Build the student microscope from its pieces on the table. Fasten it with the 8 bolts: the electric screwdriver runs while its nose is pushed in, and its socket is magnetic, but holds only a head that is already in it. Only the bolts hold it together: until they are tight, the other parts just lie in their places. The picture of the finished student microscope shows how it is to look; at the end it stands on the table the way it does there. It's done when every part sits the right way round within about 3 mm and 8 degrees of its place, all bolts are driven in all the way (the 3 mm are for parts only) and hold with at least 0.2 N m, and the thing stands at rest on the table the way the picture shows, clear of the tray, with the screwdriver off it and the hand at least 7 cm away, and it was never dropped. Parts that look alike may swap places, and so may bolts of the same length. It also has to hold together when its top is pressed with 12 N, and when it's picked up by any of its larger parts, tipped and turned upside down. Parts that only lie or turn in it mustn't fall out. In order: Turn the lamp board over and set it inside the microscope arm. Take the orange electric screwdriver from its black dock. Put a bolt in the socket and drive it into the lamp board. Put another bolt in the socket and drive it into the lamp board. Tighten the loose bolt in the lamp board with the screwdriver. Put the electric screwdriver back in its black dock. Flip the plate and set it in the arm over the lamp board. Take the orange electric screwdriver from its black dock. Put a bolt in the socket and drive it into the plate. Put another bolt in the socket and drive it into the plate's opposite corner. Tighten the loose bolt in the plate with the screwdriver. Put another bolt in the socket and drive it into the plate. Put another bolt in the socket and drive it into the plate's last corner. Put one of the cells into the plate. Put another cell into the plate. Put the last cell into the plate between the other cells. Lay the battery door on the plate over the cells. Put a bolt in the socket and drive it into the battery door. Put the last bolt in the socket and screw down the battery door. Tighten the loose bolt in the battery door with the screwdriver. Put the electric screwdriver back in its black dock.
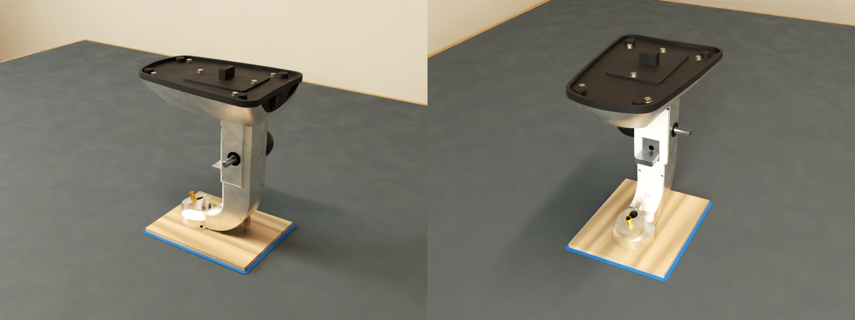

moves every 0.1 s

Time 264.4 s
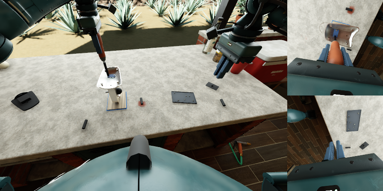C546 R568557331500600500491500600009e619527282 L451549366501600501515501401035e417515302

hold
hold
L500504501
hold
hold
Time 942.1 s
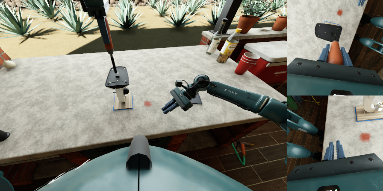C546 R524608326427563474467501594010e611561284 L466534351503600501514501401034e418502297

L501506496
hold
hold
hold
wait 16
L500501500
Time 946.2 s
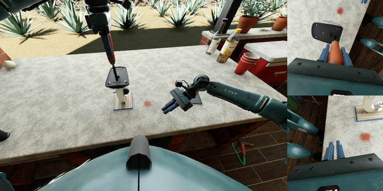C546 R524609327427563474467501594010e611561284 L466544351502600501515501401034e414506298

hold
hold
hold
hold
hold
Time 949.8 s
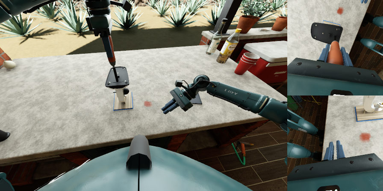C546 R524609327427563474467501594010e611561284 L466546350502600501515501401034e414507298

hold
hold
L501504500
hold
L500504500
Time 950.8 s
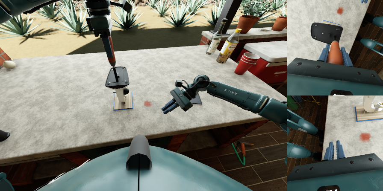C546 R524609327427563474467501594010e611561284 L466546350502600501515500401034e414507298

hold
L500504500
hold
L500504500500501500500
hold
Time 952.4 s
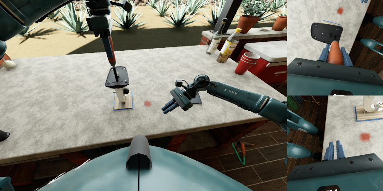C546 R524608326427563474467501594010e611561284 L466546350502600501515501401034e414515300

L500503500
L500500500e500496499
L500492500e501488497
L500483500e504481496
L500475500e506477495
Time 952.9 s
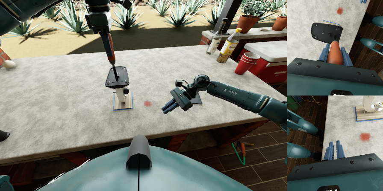C547 R524608326427563474467501594010e611561284 L467543350502600501514500401034e415511299

L500478499e506478494
L500486500
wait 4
L500499500
hold
hold
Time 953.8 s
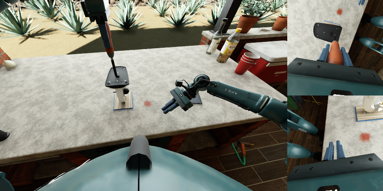C546 R524608326427563474467501594010e611561284 L466536350502600501514500401034e417505298

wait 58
B496503507
B486509523
B476515539
B471518547
B474516541
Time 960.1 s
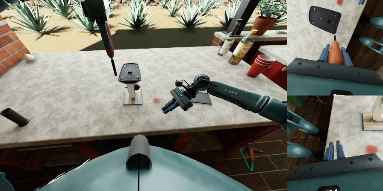C546 R524608327427563474467501594010e611561284 L466536350502600501514501401034e417505298

B484510525
hold
hold
hold
hold
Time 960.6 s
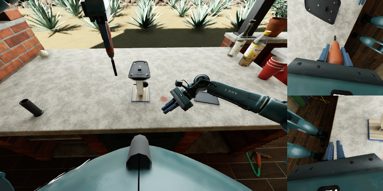C547 R524608326427563474467501594010e611561284 L467537350502600501514500401034e417505298

hold
hold
hold
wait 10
L498499500
L494500499500498500500
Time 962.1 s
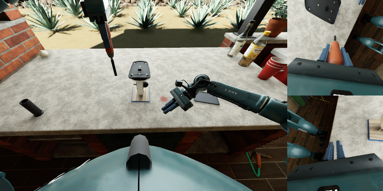C546 R524608326427563474467501594010e611561284 L466536350502600501514501401034e417505298

L488501498500495500500e490495493
L479503497500492500500
L470503496500490500500
L460506494500486500500e469502485
L453507493500483500500
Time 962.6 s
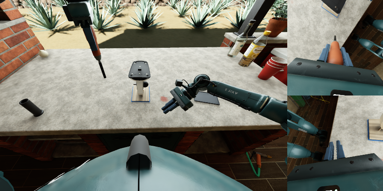C546 R524608326427563474467501594010e611561284 L451539348501600501533501406034e406504293

L450507493500482500500
L449508495499482500500
L450509495499482501500
L450508494500482501500
L448507494500482501500
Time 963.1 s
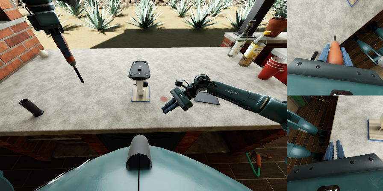C546 R524608326427563474467501594010e611561284 L425543345501600501561501421034e390509282

L447507494500482500500
L448508494500482500500e479506479
L450507494500482500500
L451505495500482501500
L450507494500482501500
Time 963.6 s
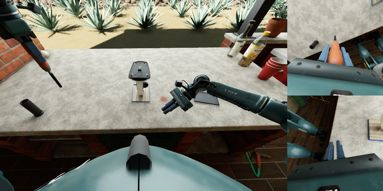C546 R524609326427563474467501594010e611561284 L398548342500600501584501445034e380513272

L448508494500482500500
L448509493500482500500
L448508493500482500500
L449508494500482501500
L449508493501482501500
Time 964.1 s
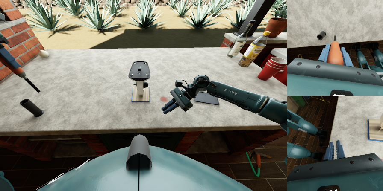C546 R524609326427563474467501594010e611561284 L371553338500600501597501475034e375518265

L450509493501482501500
L451509494500483500500
L458509495500486500500
L468508496500489501500
L478506497500492501500
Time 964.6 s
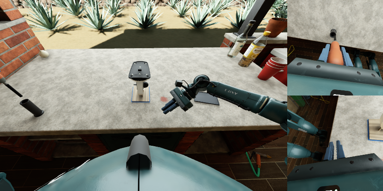C546 R524609326427563474467501594010e611561284 L350558335499600501600501501034e375520265

L486505498500495500500
L493503500
L498501500
hold
hold
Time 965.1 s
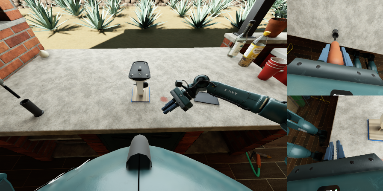C546 R524609326427563474467501594010e611561284 L347560334499600501600501504034e375520265

hold
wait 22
L500500500e499497496
Re500501500 L501502500
L501507499e498501495
Re501504500 L501511499
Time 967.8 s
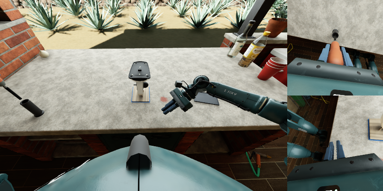C547 R524610326427563474467501594010e611563284 L347563334499600501600501504034e374522265

L501514498501500500500e496503492
L500523497
L500525499
L500529500
L500529500
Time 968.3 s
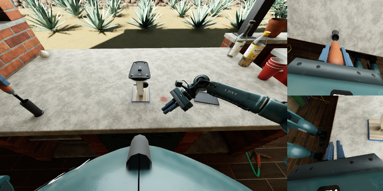C546 R524609326427563474467501594010e611562284 L347575334499600502600501504034e372525262

L500529500
L501526499
L501522499
L500515500
L500510500
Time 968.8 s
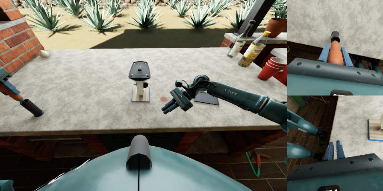C546 R524609326427563474467501594010e611562284 L347587334499600502600501504034e372529261

L500505501
hold
L500499500
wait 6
L500502500
L501504500
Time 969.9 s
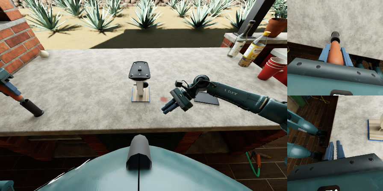C546 R524609326427563474467501594010e611562284 L347588334499600502600501504034e372530261

L501505500
L501505500500500501500
L501504500
L501504500
L501503500
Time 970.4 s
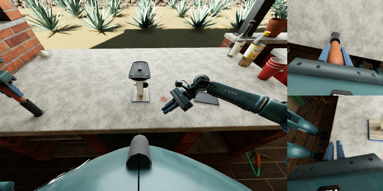C546 R524609326427563474467501594010e611562284 L348591334498600502600502504034e372530261

L500503500
L500503499
L500503499
L501503498
L501499499500500500500
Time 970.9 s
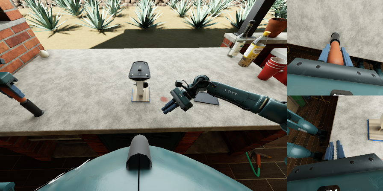C546 R524609326427563474467501594010e611562284 L347592334498600503600502504034e372531261

L501498498
L500498499499500499500
L500498499
hold
hold
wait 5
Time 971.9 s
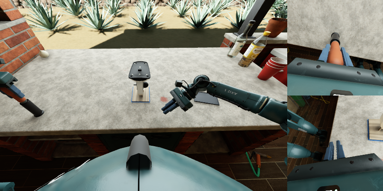C546 R524609326427563474467501594010e611562284 L347592334498600503600501504034e372531261

hold
hold
L501500498499500500522
hold
hold
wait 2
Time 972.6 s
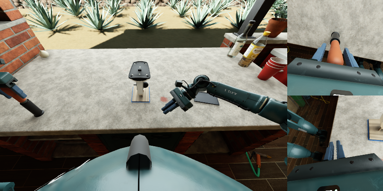C546 R524609326427563474467501594010e611562284 L348592334498600502600502504056e372531261

hold
R500498500 L500499500
R500493500 L500498501
R500485500 L500495501
R499476500 L500490500
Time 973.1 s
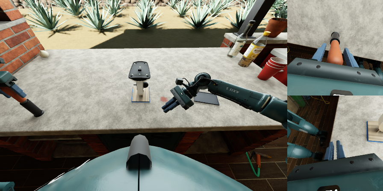C546 R524605326427563474467501594010e611560284 L348591334498600502600502504056e372531262

R500468500 L500484500
R500461500 L500478499
R501460500 L500473499
R500463500 L501467498
R500471500 L504464497
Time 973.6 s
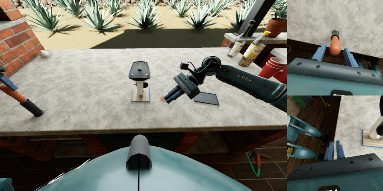C546 R524587327427564475467501595010e614554285 L348579334498600502600502504056e372527261

R499480500 L509463494
R500488500 L513464490
L516466487
R500499500 L517470486
L516475488
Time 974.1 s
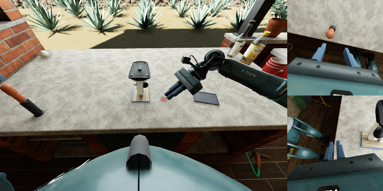C546 R524581327427563474467501594010e614552285 L355560328498600502600502504056e370523255

L513481491
L509487494
L506492496
hold
hold
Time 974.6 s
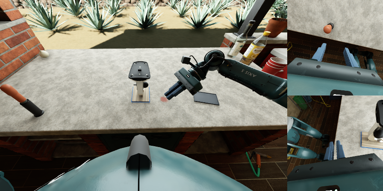C546 R524581327427563474467501594010e614552285 L359554325498600502600502504056e369523253

hold
hold
hold
hold
hold
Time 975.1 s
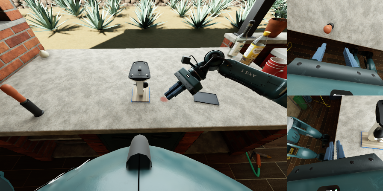C546 R524581327427563474467501594010e614552285 L359555325498600502600502504056e369523253

hold
hold
hold
hold
hold
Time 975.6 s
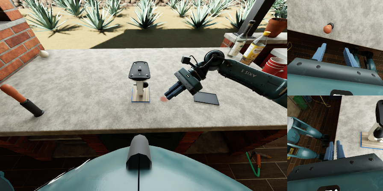C546 R524581327427563474467501594010e614552285 L359555325498600502600502504056e369523253

done
